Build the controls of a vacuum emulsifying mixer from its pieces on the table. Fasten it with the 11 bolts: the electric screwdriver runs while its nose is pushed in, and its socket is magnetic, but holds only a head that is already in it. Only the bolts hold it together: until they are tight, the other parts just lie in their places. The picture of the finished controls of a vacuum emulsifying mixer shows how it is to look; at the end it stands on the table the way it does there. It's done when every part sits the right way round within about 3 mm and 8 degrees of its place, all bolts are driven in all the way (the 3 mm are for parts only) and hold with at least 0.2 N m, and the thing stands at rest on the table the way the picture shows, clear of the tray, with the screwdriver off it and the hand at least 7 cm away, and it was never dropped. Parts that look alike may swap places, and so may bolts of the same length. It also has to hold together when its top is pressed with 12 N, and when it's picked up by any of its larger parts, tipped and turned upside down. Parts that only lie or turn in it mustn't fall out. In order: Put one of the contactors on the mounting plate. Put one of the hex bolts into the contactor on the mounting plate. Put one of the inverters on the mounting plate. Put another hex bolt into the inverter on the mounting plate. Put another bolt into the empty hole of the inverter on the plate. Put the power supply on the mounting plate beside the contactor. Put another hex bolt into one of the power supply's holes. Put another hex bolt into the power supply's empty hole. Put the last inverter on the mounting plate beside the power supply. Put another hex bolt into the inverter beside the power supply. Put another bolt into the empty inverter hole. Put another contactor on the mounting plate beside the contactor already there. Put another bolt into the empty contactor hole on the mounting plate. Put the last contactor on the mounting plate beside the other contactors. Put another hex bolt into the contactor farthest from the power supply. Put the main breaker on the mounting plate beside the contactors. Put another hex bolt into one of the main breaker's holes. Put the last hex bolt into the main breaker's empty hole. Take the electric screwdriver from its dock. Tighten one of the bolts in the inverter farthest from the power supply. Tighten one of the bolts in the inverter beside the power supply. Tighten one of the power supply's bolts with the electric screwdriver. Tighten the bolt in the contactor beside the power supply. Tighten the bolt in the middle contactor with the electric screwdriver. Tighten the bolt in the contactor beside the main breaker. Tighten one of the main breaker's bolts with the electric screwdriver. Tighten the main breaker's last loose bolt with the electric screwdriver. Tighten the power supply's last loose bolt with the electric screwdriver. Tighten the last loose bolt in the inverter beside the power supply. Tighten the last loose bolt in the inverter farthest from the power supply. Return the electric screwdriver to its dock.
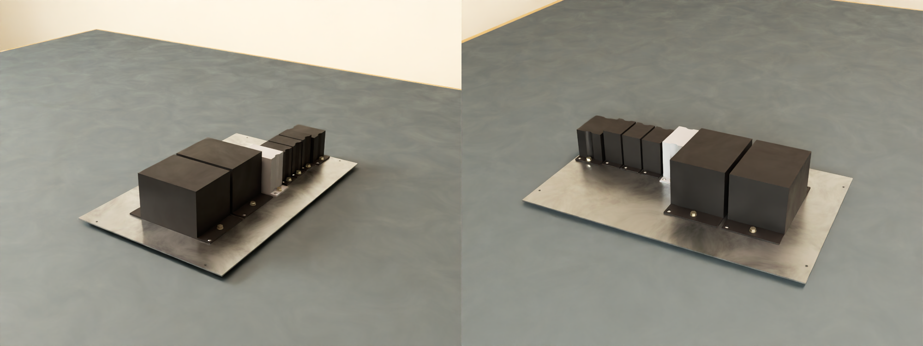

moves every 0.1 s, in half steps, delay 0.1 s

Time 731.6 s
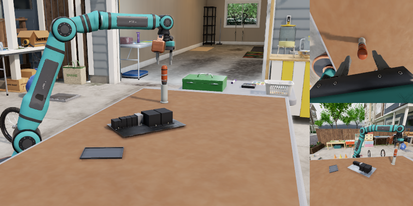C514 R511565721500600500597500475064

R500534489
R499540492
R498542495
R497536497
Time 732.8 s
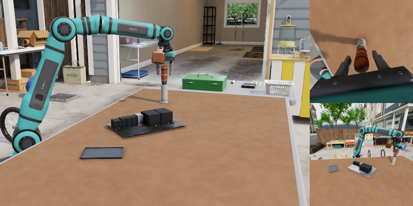C514 R511578720500600500597500475064

R497498499500500500460
R497498499500500500460
R497498499500500500460
R497498499500500500490
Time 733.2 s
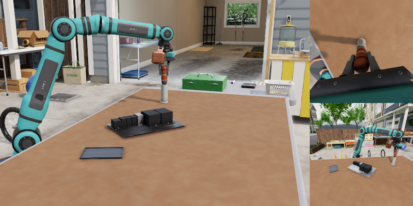C514 R511578720500600500597500475035

R497498499500500500490
R497498499500500500490
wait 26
R497488499
R498470496
R498446496
R498422496
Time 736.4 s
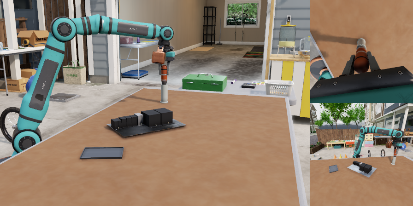C514 R511576720500600500597500475035

R497412499
R496404500
R496402500
R496400500
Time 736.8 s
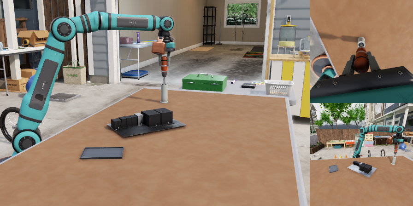C514 R511561720500600500597500475035

R498404486
R498410460
R492436427502502499500
R481476401502504499500
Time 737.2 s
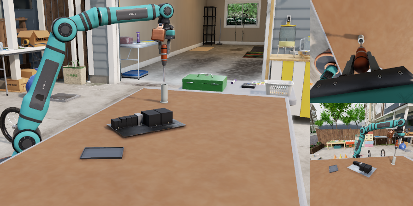C514 R511544714500600500597500475035

R476512386500504500500
R474528380498504501500
R478532379498504501500
R482534379
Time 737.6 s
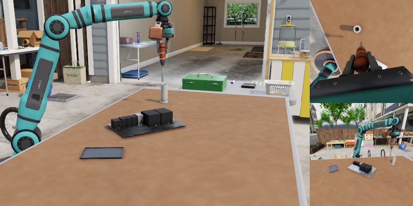C514 R508547695500600500596500473035

R482536379499504498500
R481534382
R479532382498504501500
R477532381498504501500
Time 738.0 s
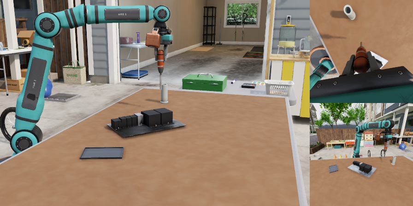C514 R504555671500600500596500471035

R480534380498504501500
R479534378
R481534382497504499500
R484536389
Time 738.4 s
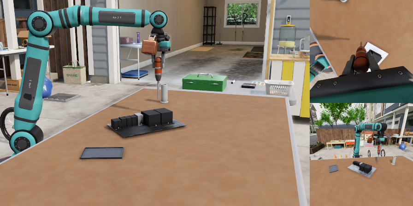C514 R502561652500600500595500469035

R486536403498504501500
R490538422500502500500
R493538444
R497534464
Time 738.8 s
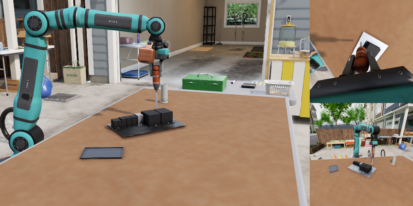C514 R500570635500600500594500467035

R498522481
R500510491
hold
hold
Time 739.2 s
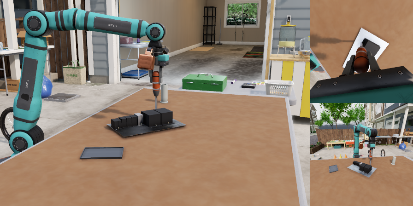C514 R500573632500600500594500467035

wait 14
R498498496
R504500489
R509504485
R510508487
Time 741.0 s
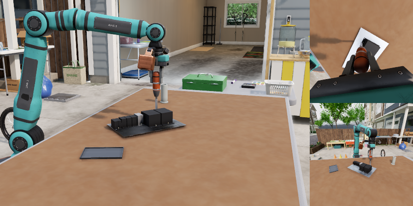C514 R501574631500600500594500467035

R506508493
R503506497
R499502498
R499502498
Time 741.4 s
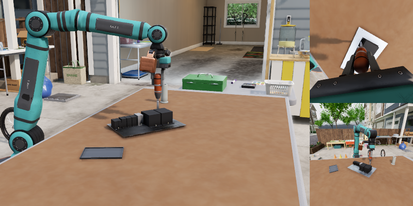C514 R502576630500600500594500467035

R497500499
R497500499
R497500499
hold
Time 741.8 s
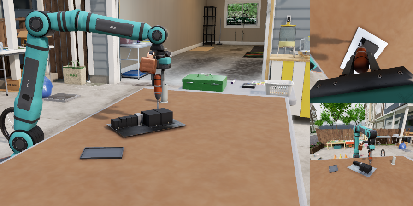C514 R502576630500600500594500467035

R497502499
hold
hold
R497502499
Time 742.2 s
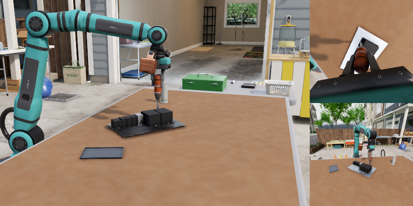C514 R502577630500600500594500467035

hold
hold
hold
hold
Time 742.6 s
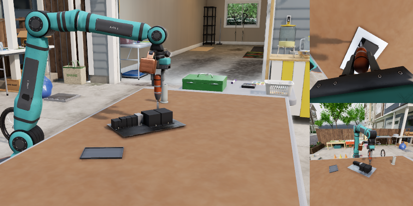C514 R502577629500600500594500467035

R498502501
R498504501
hold
R497506499
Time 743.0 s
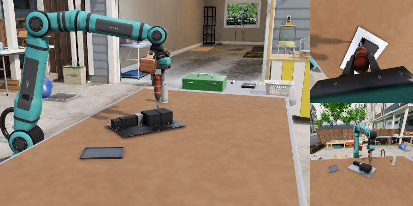C514 R502577630500600500594500467035

hold
R497506499
R500506500
hold
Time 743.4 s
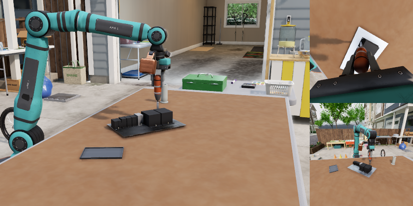C514 R502577629500600500594500467035

hold
hold
R497506499
hold
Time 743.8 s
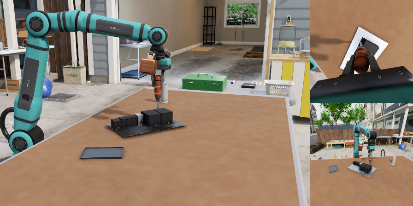C514 R502577629500600500594500467035

hold
hold
hold
hold
